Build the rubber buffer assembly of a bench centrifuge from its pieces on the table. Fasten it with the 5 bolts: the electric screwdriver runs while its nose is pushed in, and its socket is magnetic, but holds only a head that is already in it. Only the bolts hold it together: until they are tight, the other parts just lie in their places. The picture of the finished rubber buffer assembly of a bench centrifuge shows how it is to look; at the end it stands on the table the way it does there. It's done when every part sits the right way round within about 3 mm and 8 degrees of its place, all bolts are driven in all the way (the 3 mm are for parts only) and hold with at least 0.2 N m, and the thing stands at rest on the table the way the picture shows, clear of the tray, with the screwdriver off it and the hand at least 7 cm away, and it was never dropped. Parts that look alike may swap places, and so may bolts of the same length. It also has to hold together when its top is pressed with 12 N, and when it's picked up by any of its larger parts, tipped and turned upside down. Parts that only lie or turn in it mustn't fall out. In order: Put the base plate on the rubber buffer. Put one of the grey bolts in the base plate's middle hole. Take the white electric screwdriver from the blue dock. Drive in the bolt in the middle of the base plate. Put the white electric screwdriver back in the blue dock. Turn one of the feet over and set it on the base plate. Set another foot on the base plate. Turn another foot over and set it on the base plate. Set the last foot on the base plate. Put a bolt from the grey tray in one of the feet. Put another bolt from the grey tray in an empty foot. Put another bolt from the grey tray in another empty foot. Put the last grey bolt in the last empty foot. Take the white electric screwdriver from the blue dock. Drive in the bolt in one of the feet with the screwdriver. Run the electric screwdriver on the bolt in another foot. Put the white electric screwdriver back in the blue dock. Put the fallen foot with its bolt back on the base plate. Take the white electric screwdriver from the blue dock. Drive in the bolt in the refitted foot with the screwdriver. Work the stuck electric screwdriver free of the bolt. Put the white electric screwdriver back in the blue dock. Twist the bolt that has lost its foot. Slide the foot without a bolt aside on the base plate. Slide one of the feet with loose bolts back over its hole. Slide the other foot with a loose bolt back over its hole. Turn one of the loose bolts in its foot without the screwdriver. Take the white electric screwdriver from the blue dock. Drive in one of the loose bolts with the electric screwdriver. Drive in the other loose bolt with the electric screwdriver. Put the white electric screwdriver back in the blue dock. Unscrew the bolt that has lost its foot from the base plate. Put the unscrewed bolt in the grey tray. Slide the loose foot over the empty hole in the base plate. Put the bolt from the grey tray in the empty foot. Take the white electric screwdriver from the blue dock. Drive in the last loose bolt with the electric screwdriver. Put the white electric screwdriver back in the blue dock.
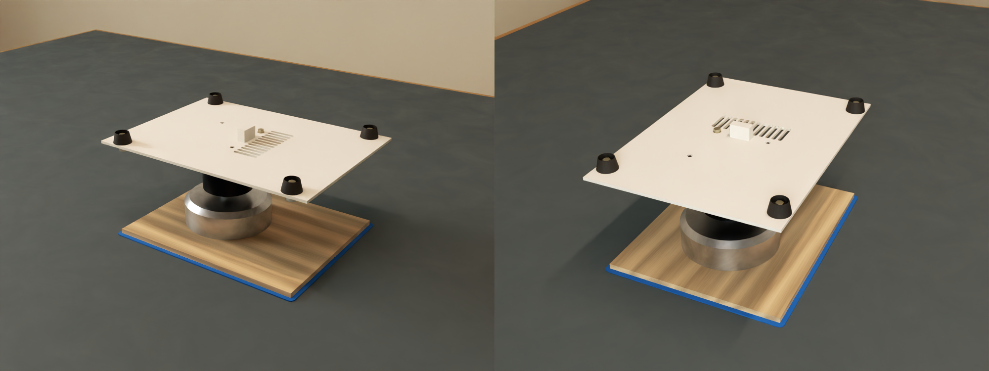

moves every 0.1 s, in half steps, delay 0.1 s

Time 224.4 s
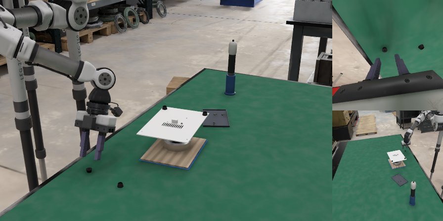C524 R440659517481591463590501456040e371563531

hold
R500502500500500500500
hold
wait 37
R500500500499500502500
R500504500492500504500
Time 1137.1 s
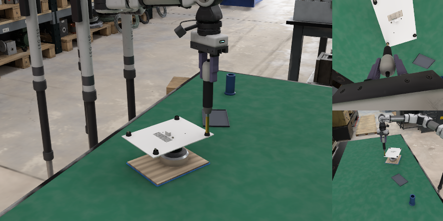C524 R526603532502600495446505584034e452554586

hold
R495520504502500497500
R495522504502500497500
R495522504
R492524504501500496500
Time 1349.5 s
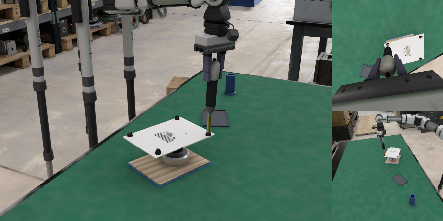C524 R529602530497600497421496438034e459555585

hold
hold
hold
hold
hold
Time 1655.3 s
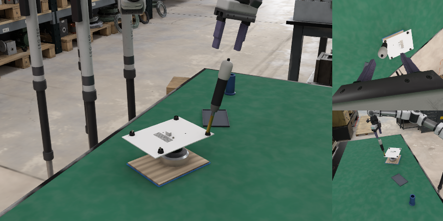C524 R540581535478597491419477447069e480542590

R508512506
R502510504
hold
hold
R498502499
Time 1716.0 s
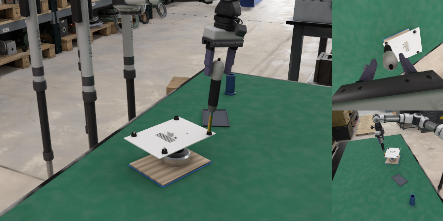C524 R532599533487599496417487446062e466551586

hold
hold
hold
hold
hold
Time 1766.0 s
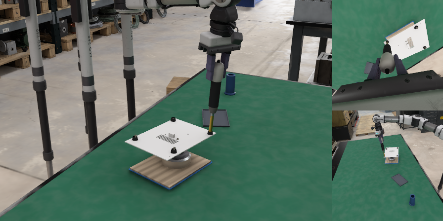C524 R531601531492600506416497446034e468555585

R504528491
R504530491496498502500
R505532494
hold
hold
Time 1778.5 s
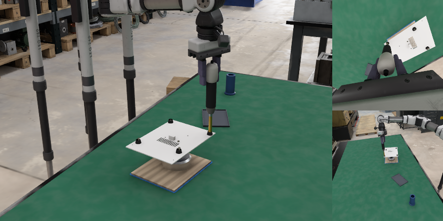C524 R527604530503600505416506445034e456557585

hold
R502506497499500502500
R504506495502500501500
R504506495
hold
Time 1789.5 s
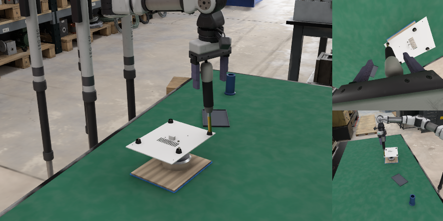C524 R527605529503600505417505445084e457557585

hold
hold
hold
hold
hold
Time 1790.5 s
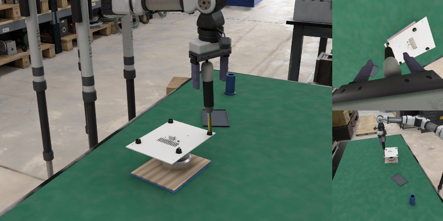C524 R527605529503600505417505445084e457557585

hold
hold
hold
hold
hold
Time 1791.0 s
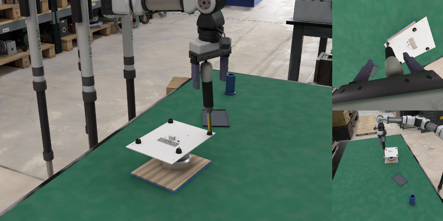C524 R527605529503600505417505445084e457557585

hold
hold
hold
hold
hold
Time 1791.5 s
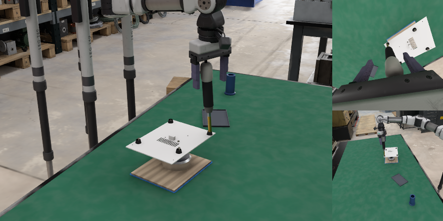C524 R527605529503600505417505445084e457557585

hold
hold
hold
hold
hold
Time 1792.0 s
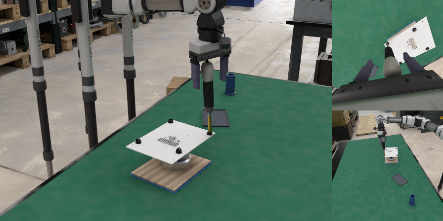C524 R527605529503600505417505445084e457557585

hold
hold
hold
hold
hold
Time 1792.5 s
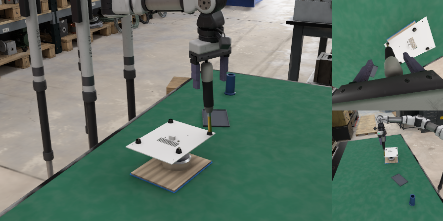C524 R527605529503600505417505445084e457557585

hold
hold
hold
hold
hold
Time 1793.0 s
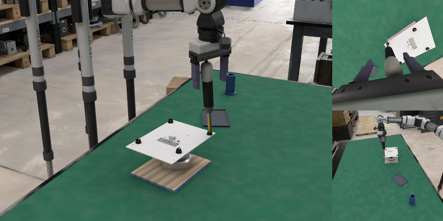C524 R527605529503600505417505445084e457557585

hold
hold
hold
hold
hold
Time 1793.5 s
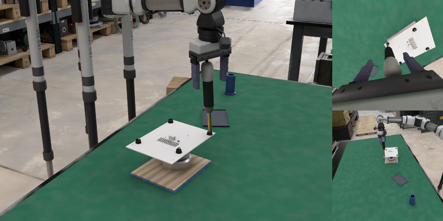C524 R527605529503600505417505445084e457557585

hold
hold
hold
hold
hold
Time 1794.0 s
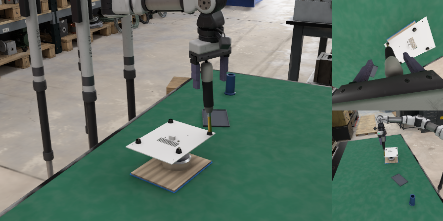C524 R527605529503600505417505445084e457557585

hold
hold
hold
hold
hold
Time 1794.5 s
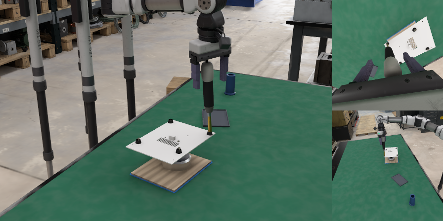C524 R527605529503600505417505445084e457557585

hold
hold
hold
hold
hold
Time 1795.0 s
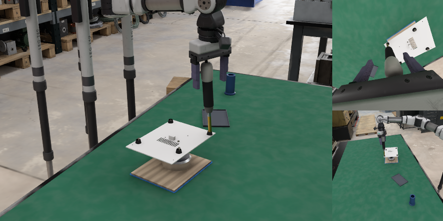C524 R527605529503600505417505445084e457557585

hold
hold
hold
hold
hold
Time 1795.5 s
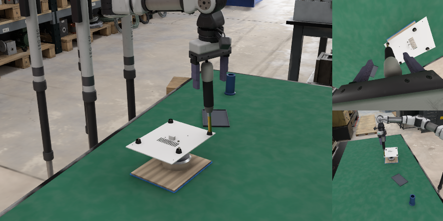C524 R527605529503600505417505445084e457557585

hold
hold
hold
hold
hold
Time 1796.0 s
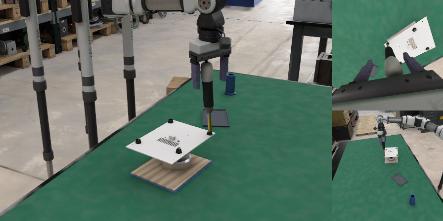C524 R527605529503600505417505445084e457557585

hold
hold
hold
hold
hold
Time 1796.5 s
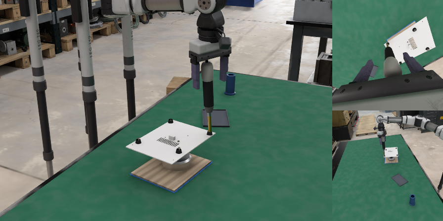C524 R527605529503600505417505445084e457557585

hold
hold
hold
hold
hold
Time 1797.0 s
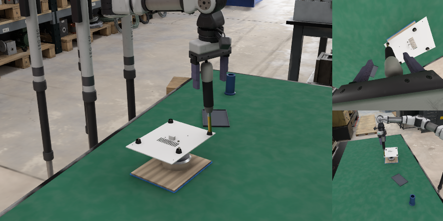C524 R527605529503600505417505445084e457557585

hold
hold
hold
hold
hold
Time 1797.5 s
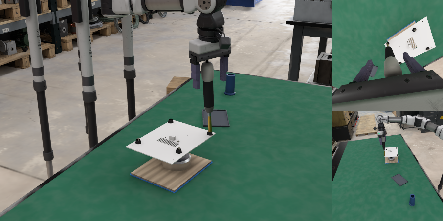C524 R527605529503600505417505445084e457557585

hold
hold
hold
hold
hold
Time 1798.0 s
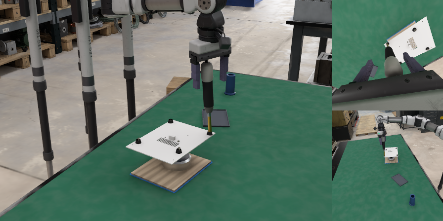C524 R527605529503600505417505445084e457557585

hold
hold
hold
hold
hold
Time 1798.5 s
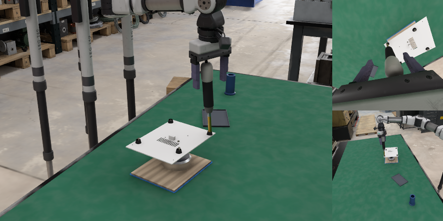C524 R527605529503600505417505445084e457557585

hold
hold
hold
hold
hold
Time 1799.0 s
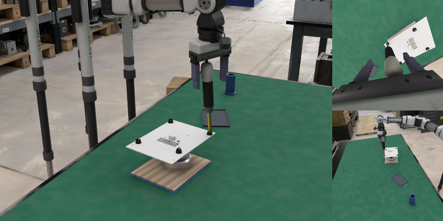C524 R527605529503600505417505445084e457557585

hold
hold
hold
hold
hold
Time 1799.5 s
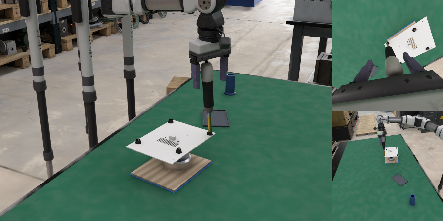C524 R527605529503600505417505445084e457557585

hold
hold
hold
hold
hold
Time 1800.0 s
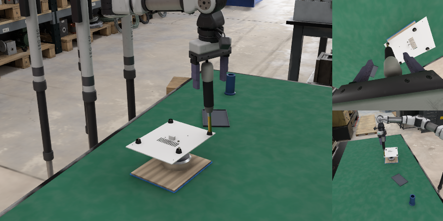C524 R527605529503600505417505445084e457557585

hold
hold
hold
hold
hold
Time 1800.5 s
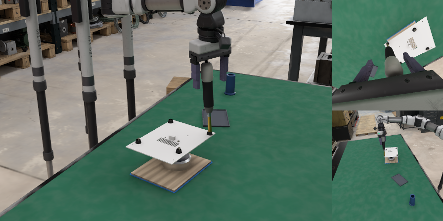C524 R527605529503600505417505445084e457557585

hold
hold
hold
hold
hold
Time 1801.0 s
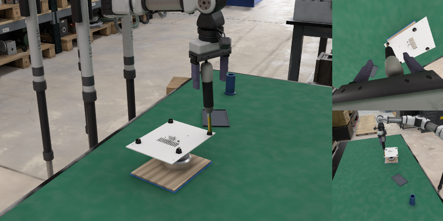C524 R527605529503600505417505445084e457557585

R497496498504500495500
R492488497506500489500
R488486493506500489500
R488486493
R494492495
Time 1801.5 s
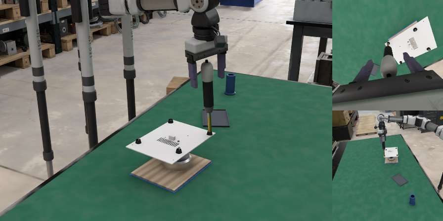C524 R525603528509599508417512445084e455558585

hold
hold
hold
hold
hold
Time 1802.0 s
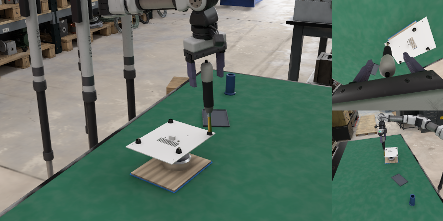C524 R525602528508599508417512445084e455558585

hold
R500500500500500500460
R500500500500500500460
R500500500500500500460
hold
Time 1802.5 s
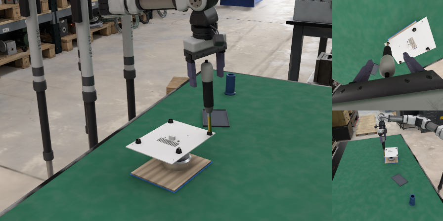C524 R525602528508599508417512445072e455557585

R500500500500500500460
R500500500500500500460
R500500500500500500460
R498500499500500500490
R498500499500500500490
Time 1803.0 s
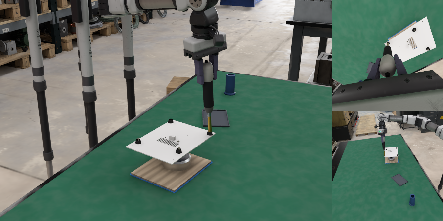C524 R525602528508599508417512445034e455558585

R500500500500500500490
R500500500
hold
hold
hold
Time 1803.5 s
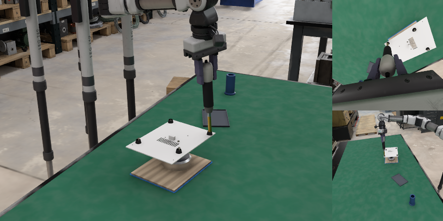C524 R525602528508599508417512445034e455558585

hold
hold
hold
hold
hold
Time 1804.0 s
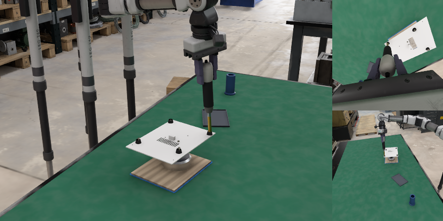C524 R525602528508599509417512445034e455558585

hold
hold
hold
hold
hold
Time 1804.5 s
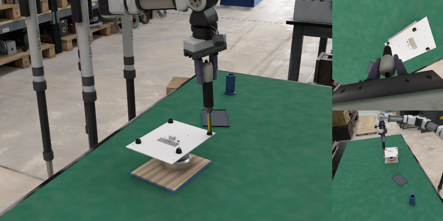C524 R525602528508599509417512445034e455558585

R497500498501500498500
R495500494504500495490
R492502491505500494490
R492502491505500494490
R493502492502502494490
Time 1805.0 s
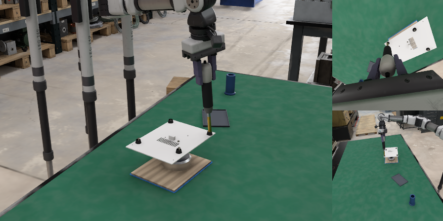C524 R524603527511599511418515445034e455558585

hold
hold
R498500496501500496500
hold
hold
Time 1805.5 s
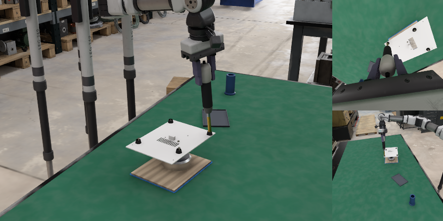C524 R524603527511599511418516445034e455558585

hold
hold
hold
hold
hold
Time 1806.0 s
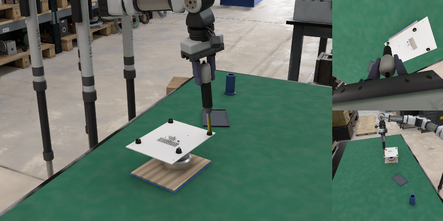C524 R524603527511599511418516445034e455558585

hold
hold
R496502495
R490504493503500492500
R489506492504502491500
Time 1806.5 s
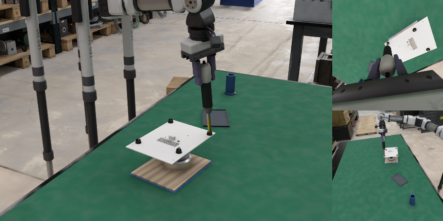C524 R523603527512599511418516445034e455559585

R487506490507502490500
R490508490506502492500
hold
hold
hold
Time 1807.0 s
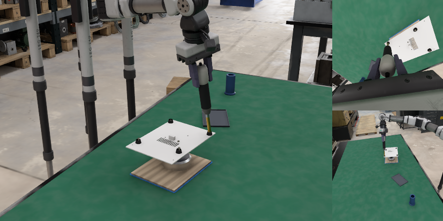C524 R522603526515598513418520446034e454560585

hold
hold
hold
hold
R498504496501500496500
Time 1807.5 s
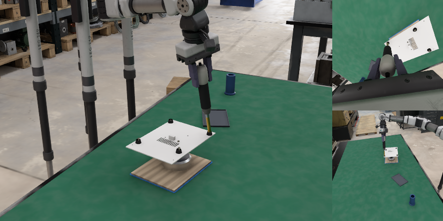C524 R522603526515598514418521446034e454560585

R494504495503500492500
R490504493504500491500
R490504490506502489500
R493504490
hold
